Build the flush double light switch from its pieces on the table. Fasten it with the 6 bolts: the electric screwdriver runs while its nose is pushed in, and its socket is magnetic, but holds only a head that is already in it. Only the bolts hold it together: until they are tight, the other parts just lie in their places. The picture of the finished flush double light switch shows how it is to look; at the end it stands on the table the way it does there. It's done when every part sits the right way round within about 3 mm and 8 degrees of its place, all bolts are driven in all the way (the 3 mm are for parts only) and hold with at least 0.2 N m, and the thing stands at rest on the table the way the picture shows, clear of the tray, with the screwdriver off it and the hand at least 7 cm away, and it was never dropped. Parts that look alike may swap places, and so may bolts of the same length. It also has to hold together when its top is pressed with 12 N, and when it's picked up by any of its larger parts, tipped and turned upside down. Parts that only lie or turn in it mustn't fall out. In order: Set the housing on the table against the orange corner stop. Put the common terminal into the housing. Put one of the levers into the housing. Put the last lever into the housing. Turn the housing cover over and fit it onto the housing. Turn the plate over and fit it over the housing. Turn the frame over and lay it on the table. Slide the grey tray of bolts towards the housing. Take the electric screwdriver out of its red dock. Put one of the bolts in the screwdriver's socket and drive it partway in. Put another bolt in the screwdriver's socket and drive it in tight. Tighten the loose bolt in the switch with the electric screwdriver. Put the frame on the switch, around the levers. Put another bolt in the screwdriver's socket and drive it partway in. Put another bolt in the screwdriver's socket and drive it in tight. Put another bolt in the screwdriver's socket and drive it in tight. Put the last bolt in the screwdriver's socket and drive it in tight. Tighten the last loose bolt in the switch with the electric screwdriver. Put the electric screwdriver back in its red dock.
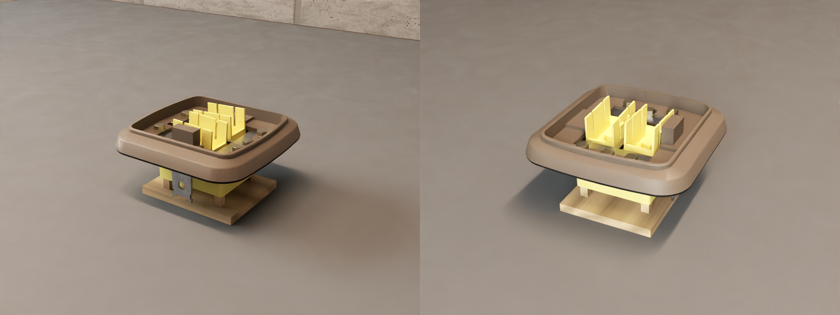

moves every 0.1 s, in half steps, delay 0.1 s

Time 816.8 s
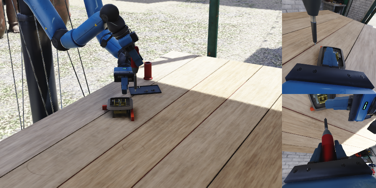C523 R493628629549587500502499600037e411613672 L476660632497539408400500503000e443622758

R451532464500552500500 L483512484504506500500
R460536473499540502500 L494510493
R472534480499528502500
R483526490500516500500 L502500501
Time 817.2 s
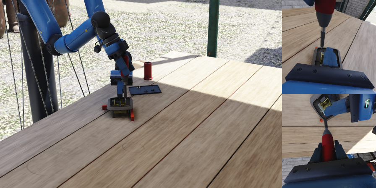C523 R484635621546587483536499593037e403620677 L473663628494541409400500507000e444618752

R493514497
R498506499
hold
hold
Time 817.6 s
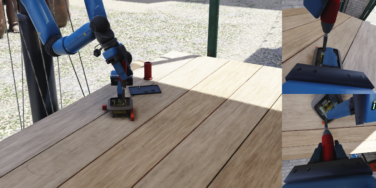C523 R482639620545587481541499591037e400621678 L473663628494541409400500506000e444618752

hold
hold
hold
hold
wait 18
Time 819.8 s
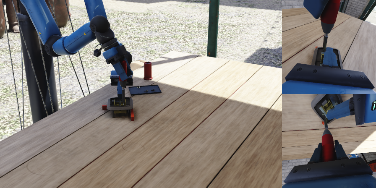C523 R482639620545587481541499591037e400621678 L473663628494541409400500506000e444618752

hold
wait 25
R500498500
R500500500
R500502500
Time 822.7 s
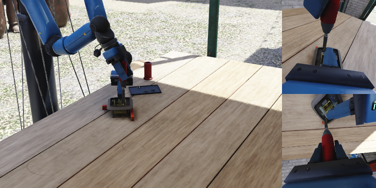C523 R482639620545587481541499591037e400621678 L473663628494541409400500506000e444618752

R498504499
R500504500
R500504500
R500502500
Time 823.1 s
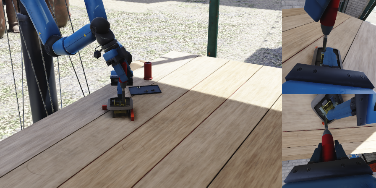C523 R482640620545587481541499591037e400621678 L473663628494541409400500506000e444618752

hold
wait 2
R499500502
hold
R497500503
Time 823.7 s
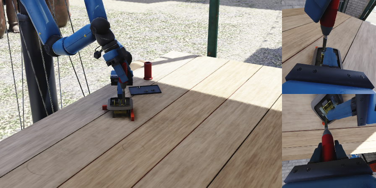C523 R482641620545587480541499591037e400621678 L473663628494541409400500506000e444618752

hold
R498498499
hold
R498496499
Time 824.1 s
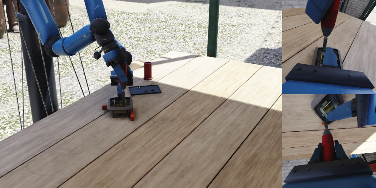C523 R482641620545587481541499591037e400622679 L473663628494541409400500506000e444618752

R499496497
R501498498
R502498501
hold
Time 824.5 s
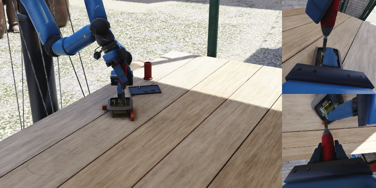C523 R482641619545587481541499591037e400621678 L473663628494541409400500506000e444618752

R499500502
hold
R497498501
R497498501
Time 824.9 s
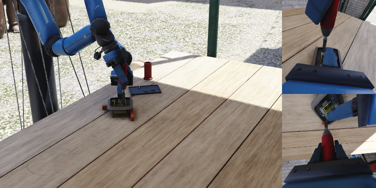C523 R482641620545587481541499591037e400622678 L473663628494541409400500506000e444618752

hold
hold
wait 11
R500500500
R497502501
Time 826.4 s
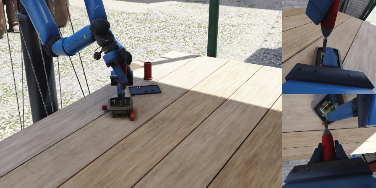C523 R482642620545587481541499591037e400622678 L473663628494541409400500506000e444618752

R499504502
R499504502
R499504502
R499506502
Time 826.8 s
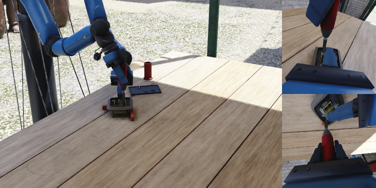C523 R482642620545587480541499591037e399622679 L473663628494541409400500506000e444618752

R500508500
R500510500
hold
R499508502
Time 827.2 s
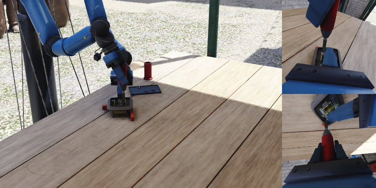C523 R482643620545587480541499591037e399622679 L473663628494541409400500506000e444618752

hold
R500510500
hold
hold
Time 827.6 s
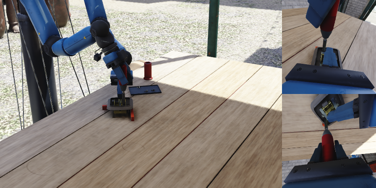C523 R482643620545587480541500591037e399622679 L473663628494541409400500506000e444618752

L501502498
L501504498
L500506500
L500508500
